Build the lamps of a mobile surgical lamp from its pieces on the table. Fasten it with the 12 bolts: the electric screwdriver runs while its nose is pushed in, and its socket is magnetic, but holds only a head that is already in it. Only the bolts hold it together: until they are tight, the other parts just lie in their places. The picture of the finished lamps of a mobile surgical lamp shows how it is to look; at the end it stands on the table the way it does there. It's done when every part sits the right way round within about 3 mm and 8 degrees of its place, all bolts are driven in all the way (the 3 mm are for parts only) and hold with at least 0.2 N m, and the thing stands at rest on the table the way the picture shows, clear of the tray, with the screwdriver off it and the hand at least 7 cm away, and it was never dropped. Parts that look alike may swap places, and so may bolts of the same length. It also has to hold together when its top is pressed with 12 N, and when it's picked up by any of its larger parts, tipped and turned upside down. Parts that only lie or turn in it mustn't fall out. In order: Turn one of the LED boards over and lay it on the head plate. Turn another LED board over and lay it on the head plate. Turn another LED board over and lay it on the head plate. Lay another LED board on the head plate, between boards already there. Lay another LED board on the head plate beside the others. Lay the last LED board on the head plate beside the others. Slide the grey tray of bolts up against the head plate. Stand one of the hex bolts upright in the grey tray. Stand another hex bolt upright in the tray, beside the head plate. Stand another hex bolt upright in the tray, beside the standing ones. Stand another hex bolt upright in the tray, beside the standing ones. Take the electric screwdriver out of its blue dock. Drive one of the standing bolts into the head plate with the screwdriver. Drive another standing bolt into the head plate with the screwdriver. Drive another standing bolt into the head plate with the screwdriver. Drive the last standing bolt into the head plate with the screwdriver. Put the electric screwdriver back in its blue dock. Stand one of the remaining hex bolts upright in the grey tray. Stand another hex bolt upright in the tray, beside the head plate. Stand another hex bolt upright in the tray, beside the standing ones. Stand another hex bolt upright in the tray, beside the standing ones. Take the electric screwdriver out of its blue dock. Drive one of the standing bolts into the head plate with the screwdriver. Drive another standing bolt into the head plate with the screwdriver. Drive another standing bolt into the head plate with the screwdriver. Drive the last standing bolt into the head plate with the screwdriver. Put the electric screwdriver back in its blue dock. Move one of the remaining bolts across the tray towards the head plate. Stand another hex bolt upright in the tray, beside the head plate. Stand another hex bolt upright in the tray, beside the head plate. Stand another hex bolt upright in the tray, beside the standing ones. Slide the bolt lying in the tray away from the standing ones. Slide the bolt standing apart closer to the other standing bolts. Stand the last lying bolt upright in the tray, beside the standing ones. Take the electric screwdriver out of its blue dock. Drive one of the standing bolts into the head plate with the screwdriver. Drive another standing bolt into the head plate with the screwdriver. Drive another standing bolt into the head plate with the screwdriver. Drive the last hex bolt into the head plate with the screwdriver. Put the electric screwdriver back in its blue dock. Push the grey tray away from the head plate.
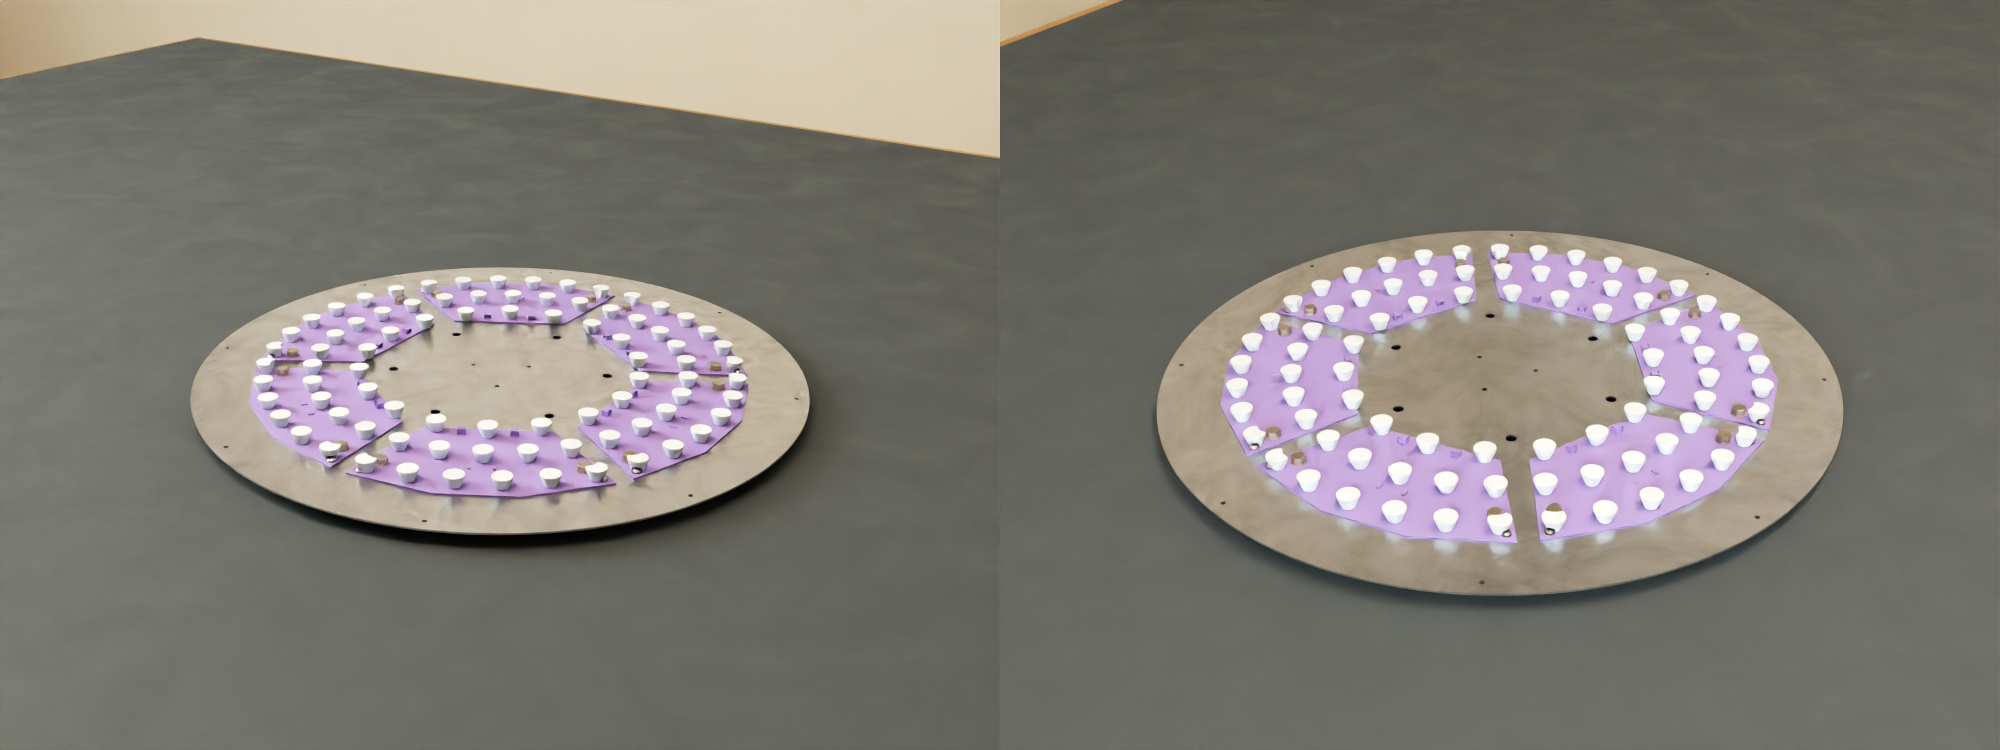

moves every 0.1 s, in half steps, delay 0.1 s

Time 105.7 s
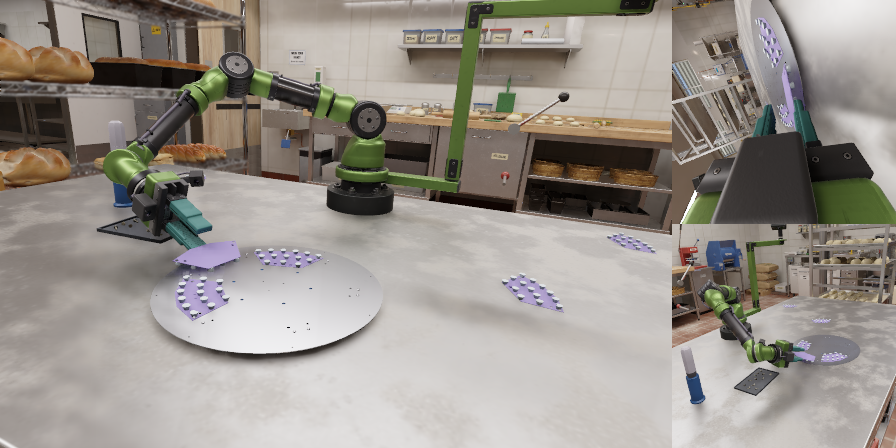C518 R448556399574537445470593522029e444491483

R500500500500500500497
hold
R500500500500500500497
hold
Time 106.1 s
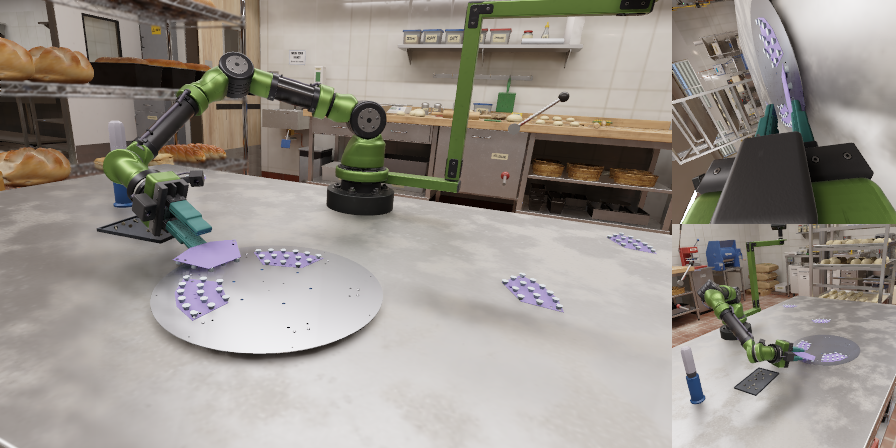C518 R448556399574537445470593522023e444491483

R500500500500500500497
hold
R500500500500500500497
hold
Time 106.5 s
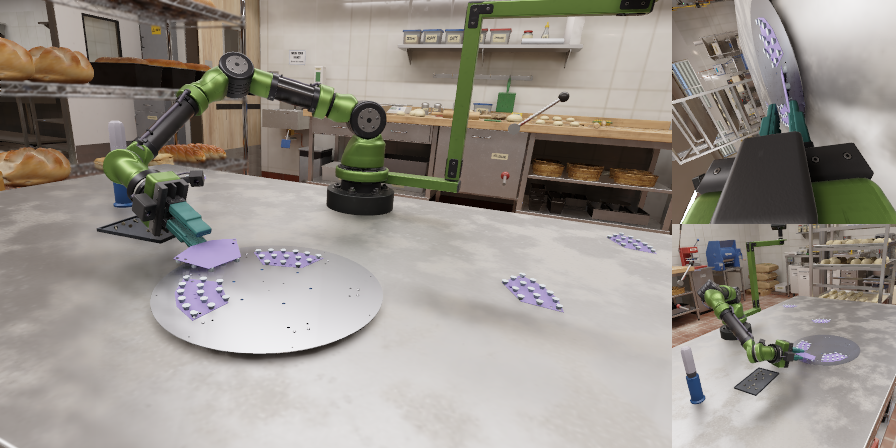C518 R448556399574537445470593522017e444491483

R500500500500500500497
hold
R500500500500500500497
hold
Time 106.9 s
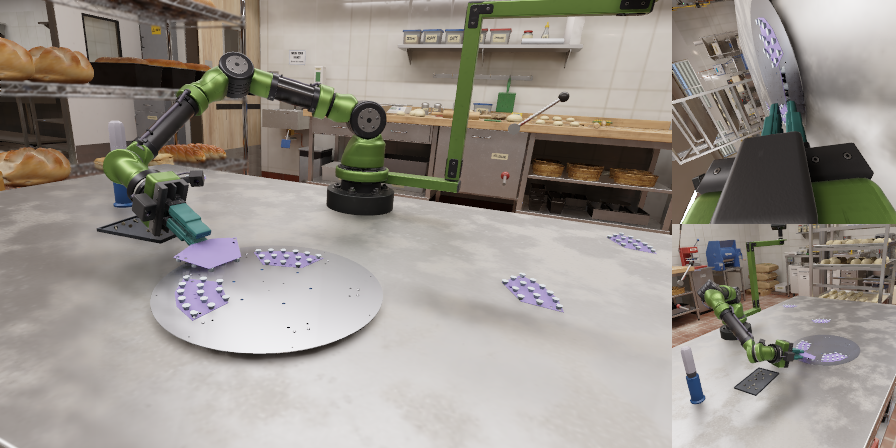C518 R448556399574537445470593522011e444491483

R500500500500500500497
hold
hold
hold
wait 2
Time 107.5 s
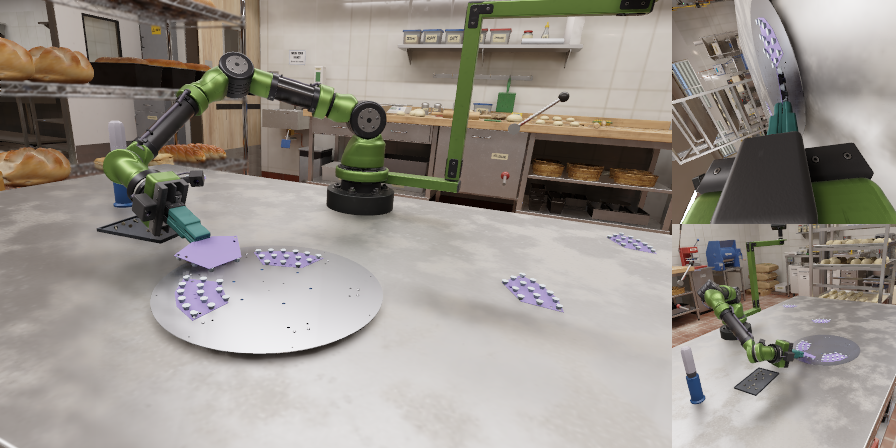C518 R448556399574537445470593522000e444491483

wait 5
R501500502
R499492511e505484497
R495486520e509472495
R491484529e510468499
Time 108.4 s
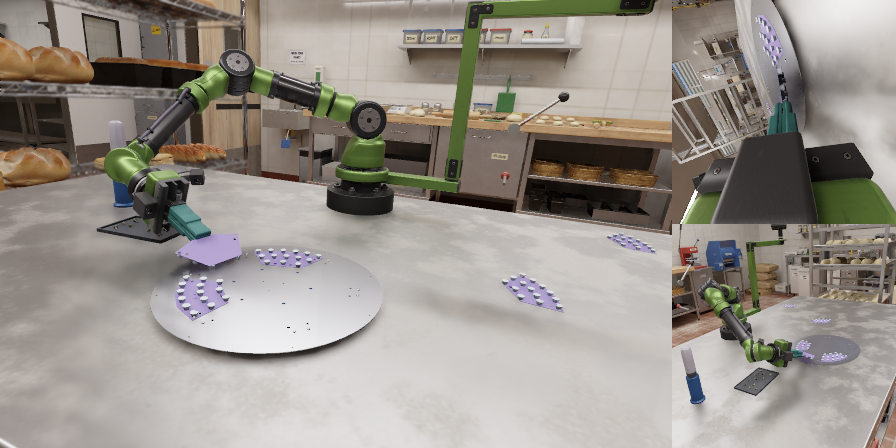C518 R448554401574537445470593522000e445488482

R491486536502500499500
R490486540507502496500e511468503
R489486542514506492500e515466496
R489486542524510483500e518466489
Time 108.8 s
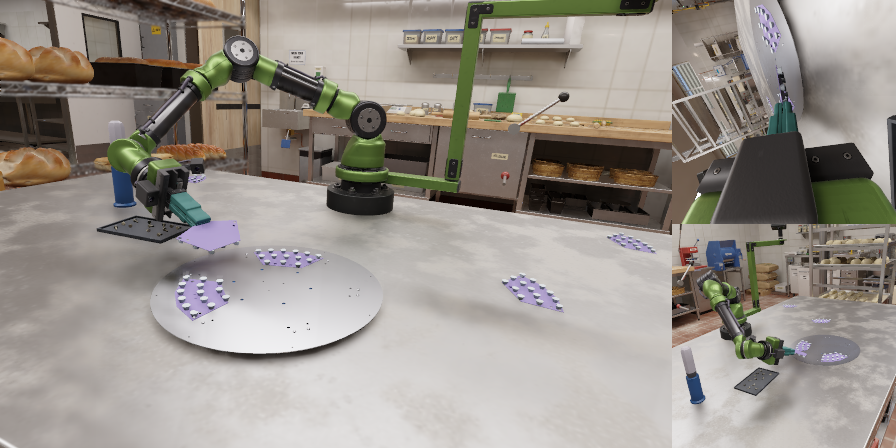C518 R446551408574538445472592526000e446483483

R489488544535516476500e520468480
R489488544544522470500
R489490542550526464500e514478490
R490492540556528460500
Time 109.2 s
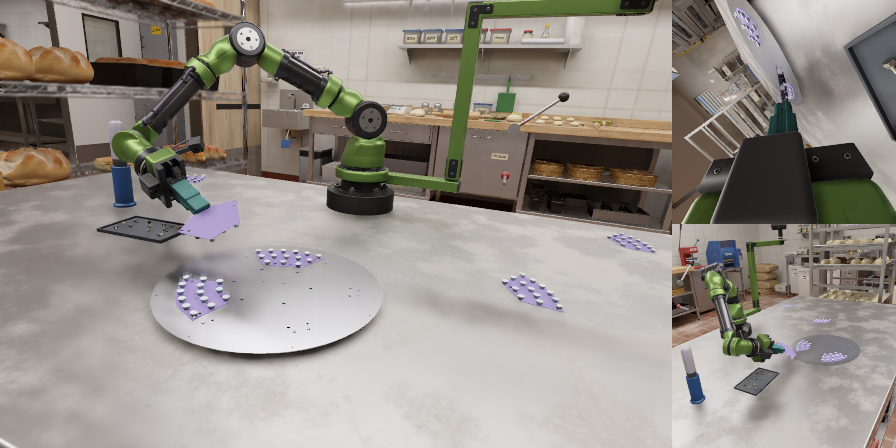C518 R443549418574539445495584553000e450476481

R493492535559530457500
R495494528564534454500
R496494518568536451500
R498496509569536450500
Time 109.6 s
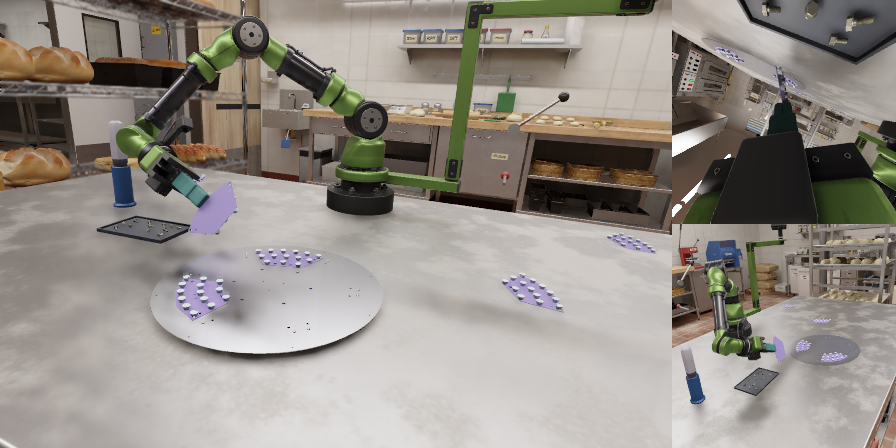C518 R442547425574539445540540583000e453472477

R499498502571538450500
R500500500571538448500
R500504500571538448500
R500506500571538450500
